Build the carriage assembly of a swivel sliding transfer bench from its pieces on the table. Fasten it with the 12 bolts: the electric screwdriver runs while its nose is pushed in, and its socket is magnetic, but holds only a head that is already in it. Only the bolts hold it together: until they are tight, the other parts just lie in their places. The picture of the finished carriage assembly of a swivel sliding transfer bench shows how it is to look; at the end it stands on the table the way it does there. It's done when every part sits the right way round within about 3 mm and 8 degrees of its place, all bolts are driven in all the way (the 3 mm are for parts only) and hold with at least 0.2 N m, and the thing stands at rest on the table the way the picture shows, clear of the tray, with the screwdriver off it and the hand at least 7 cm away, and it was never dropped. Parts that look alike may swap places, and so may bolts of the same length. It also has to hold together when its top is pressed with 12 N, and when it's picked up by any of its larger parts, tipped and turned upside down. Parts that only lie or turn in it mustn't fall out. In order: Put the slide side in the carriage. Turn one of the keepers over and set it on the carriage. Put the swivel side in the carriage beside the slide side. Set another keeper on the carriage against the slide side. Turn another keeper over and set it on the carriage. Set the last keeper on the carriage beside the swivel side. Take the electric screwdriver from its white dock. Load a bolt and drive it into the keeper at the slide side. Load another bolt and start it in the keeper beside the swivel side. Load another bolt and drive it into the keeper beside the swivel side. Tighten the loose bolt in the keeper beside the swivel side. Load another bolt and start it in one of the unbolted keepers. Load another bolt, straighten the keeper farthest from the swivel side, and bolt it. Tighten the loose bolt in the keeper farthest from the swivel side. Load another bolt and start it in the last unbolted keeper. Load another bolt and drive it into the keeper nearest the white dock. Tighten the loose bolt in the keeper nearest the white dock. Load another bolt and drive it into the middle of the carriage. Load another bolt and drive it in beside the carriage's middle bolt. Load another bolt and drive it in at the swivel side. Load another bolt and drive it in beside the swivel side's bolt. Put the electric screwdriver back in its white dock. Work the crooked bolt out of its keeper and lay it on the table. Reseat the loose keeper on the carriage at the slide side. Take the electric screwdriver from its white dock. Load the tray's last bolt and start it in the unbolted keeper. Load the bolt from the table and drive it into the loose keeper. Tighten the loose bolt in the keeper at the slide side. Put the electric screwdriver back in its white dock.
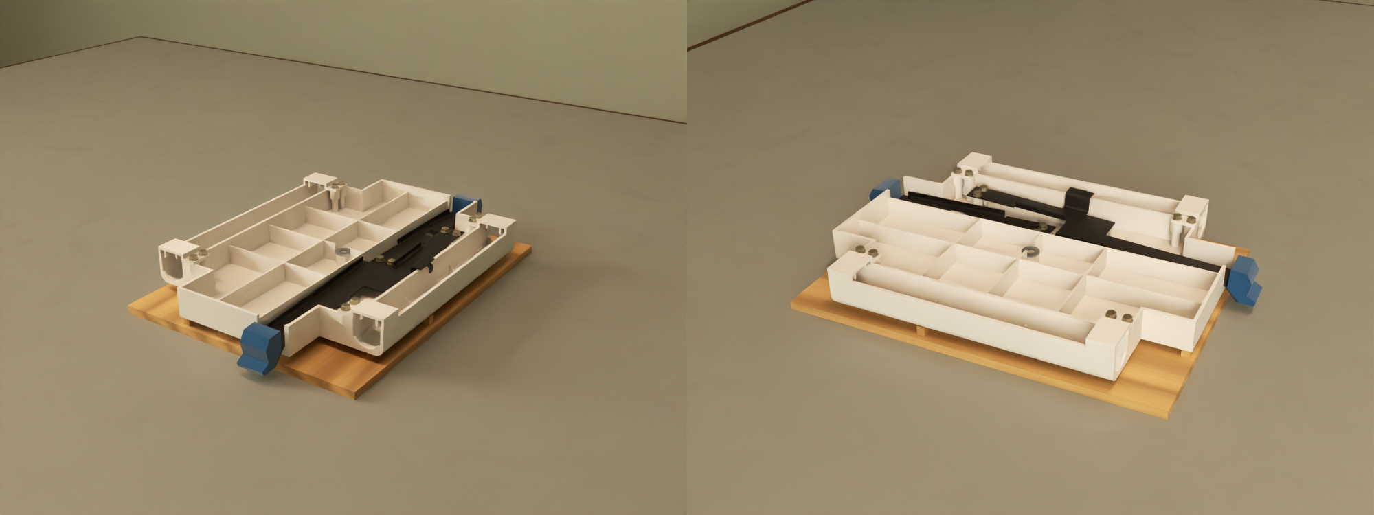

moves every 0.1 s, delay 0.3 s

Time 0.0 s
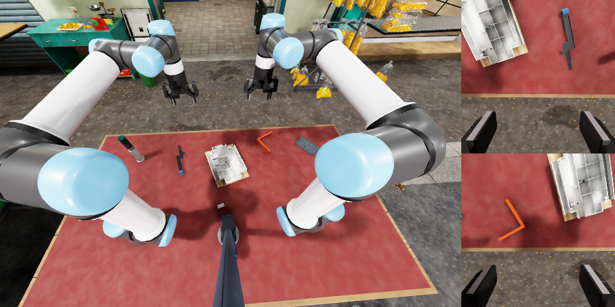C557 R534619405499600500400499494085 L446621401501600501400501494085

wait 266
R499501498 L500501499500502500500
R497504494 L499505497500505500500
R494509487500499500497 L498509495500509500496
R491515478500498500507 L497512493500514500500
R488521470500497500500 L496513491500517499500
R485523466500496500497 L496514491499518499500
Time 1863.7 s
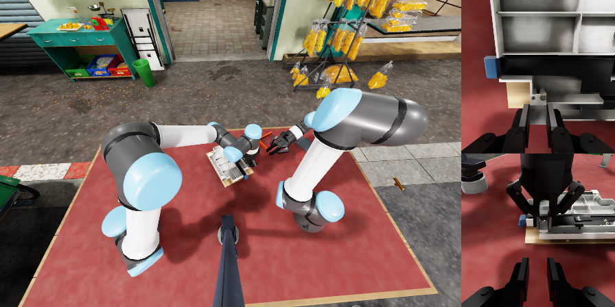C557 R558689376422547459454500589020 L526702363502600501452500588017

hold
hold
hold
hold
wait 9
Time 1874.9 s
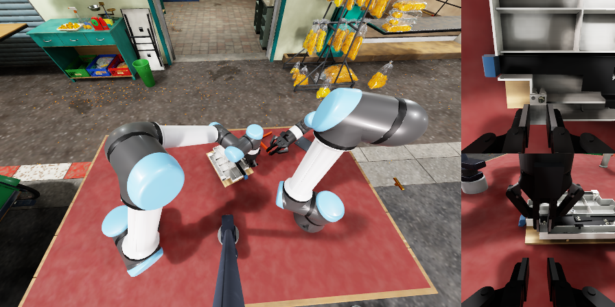C557 R558689376422547459454500589020 L527703363500600501452499588017

hold
hold
hold
hold
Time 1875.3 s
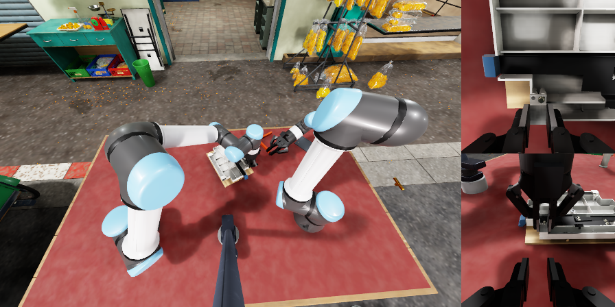C557 R558689376422547459454500589020 L527703363500600501452499588017

hold
hold
hold
hold
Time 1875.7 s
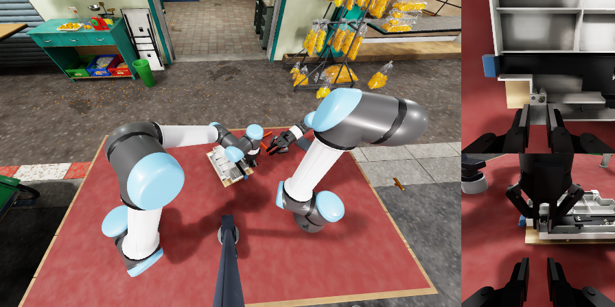C557 R558689376422547459454500589020 L527703363500600501452499588017

hold
hold
hold
hold
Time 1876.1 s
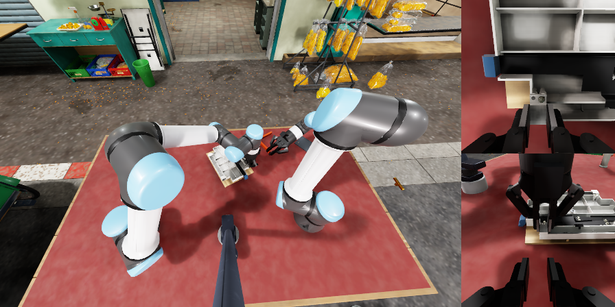C557 R558689376422547459454500589020 L527703363500600501452499588017

hold
hold
hold
hold
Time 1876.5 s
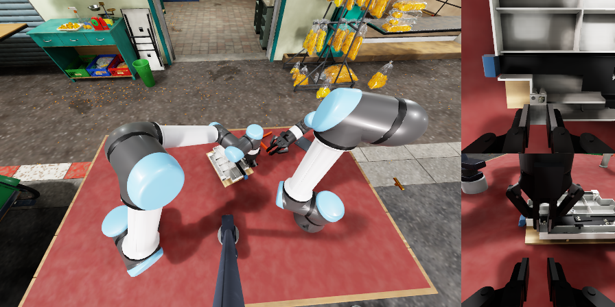C557 R558689376422547459454500589020 L527703363500600501452499588017

hold
hold
hold
hold
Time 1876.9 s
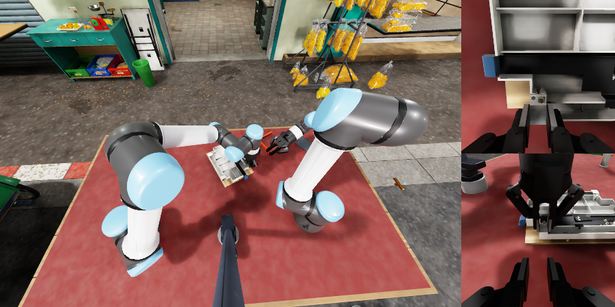C557 R558689376422547459454500589020 L527703363500600501452499588017

hold
hold
hold
hold
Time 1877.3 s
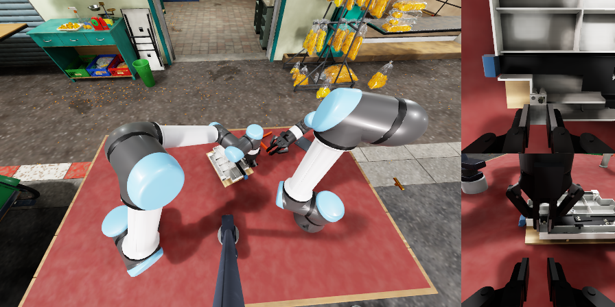C557 R558689376422547459454500589020 L527703363500600501452499588017

hold
hold
hold
hold
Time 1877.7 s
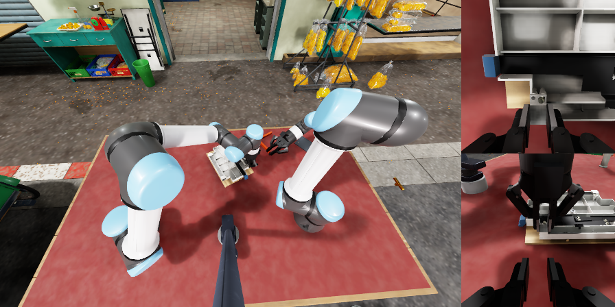C557 R558689376422547459454500589020 L527703363500600501452499588017

hold
hold
L500500500500500500515
L500500500500500500504
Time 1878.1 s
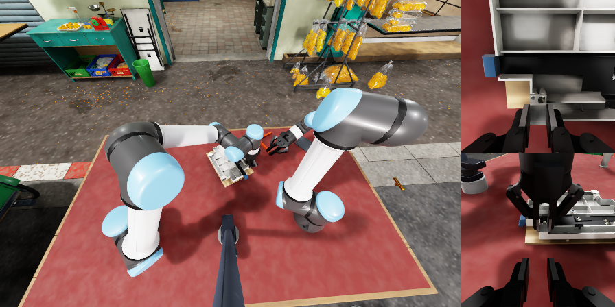C557 R558689376422547459454500589020 L527703363500600501452499588017

hold
hold
L500501500500500500508
hold
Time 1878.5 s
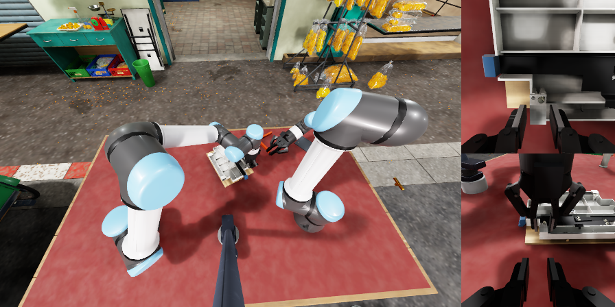C557 R558689376422547459454500589020 L527703363500600501452499588022

hold
hold
hold
hold
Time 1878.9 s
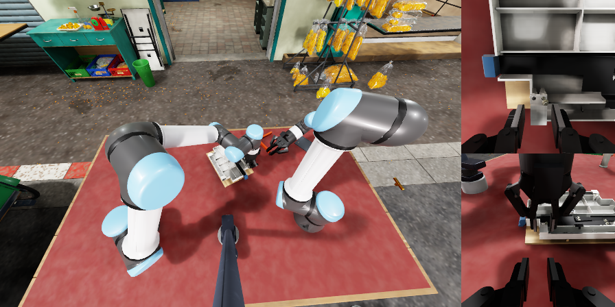C557 R558689376422547459454500589020 L527703363500600501452499588030

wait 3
L500498500
L499495500
L499493500
L499492499500500500495
L498492499
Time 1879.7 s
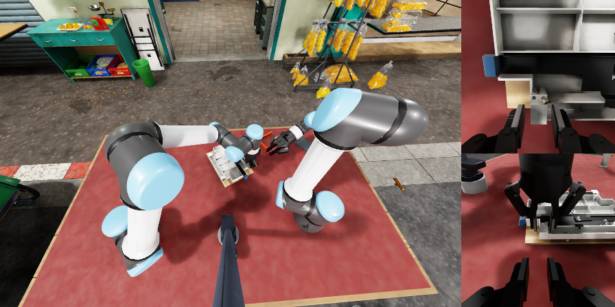C557 R558689376422547459454500589020 L527702363500600501452499588030

L495494498500500500495
L492498498
L491501497499500500496
L491500498
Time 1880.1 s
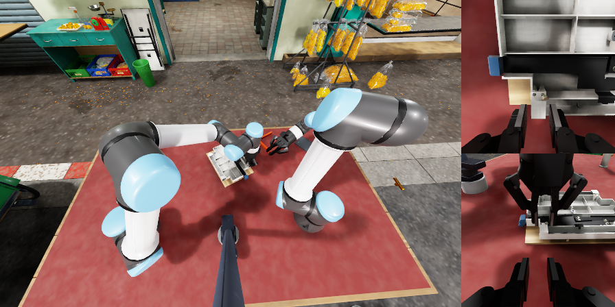C557 R558689376422547459454500589020 L526699363500600501452499588019

L492500498
hold
L499500499
hold
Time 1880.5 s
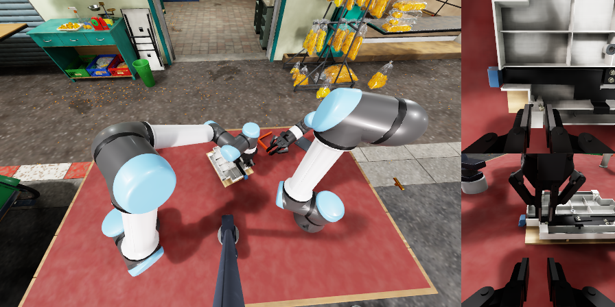C557 R558689376422547459454500589020 L522699362500600500452500588015

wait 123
L500501500500500500506
L500502501
L500504502
L500504502500500500497
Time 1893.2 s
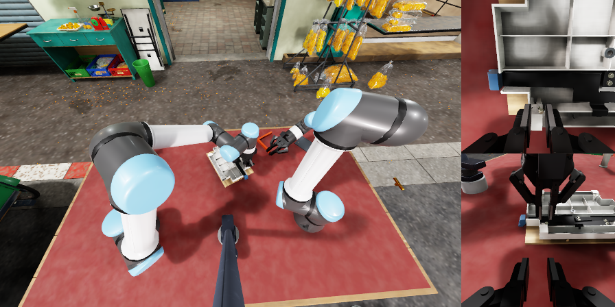C557 R558689376422547459454500589020 L522699362500600500452500588015

L500503500
L500502500
L500502500
L500503501
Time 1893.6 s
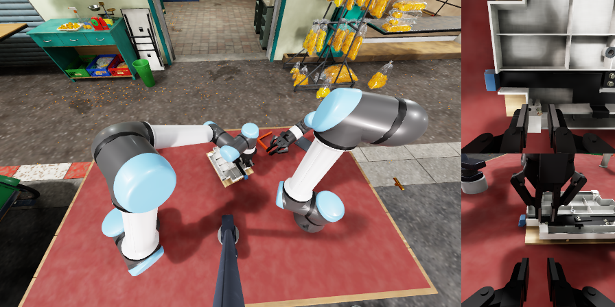C557 R558689376422547459454500589020 L522700362500600500452500588017

hold
L500502500
L501502499
hold
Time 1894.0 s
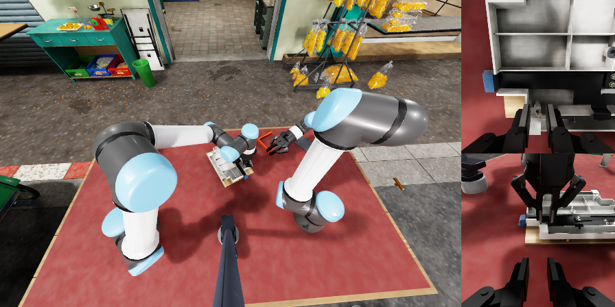C557 R558689376422547459454500589020 L522701363500600500452500588018

L500500500
hold
hold
hold
